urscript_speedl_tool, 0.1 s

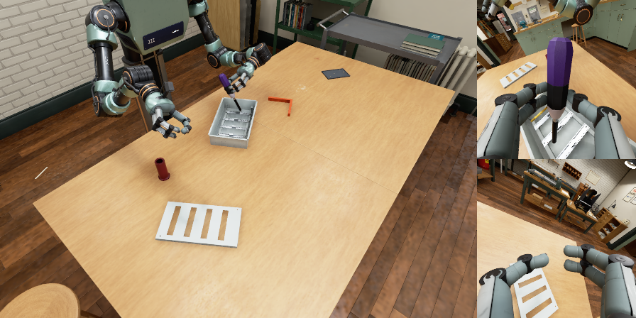R -167 513 590, 61 36 -71, -52 -49 -70, 20, tips 0 -19 129, 12 18 131, -12 18 131. L -43 674 1089, -64 37 -67, -59 32 74, 24, tips 0 22 146, 12 -19 146, -12 -19 146. Base. Camera 877, -1 72 69, 100 1 0

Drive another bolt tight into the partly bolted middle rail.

speedl(in_tool([0.000, 0.000, 0.000, 0.00, 0.00, 0.00]), a=5) # right
rq_move(216) # right
set_thumb([0.000, 0.000, 0.000]) # right
set_index([0.000, 0.000, 0.000]) # right
set_middle([0.000, 0.000, 0.000]) # right
speedl(in_tool([0.045, 0.092, 0.010, 0.04, 0.61, -0.68]), a=5) # left
rq_move(235) # left
set_thumb([0.000, 0.000, 0.000]) # left
set_index([0.000, 0.000, 0.000]) # left
set_middle([0.000, 0.000, 0.000]) # left
set_base([0.000, 0.000, 0.00])
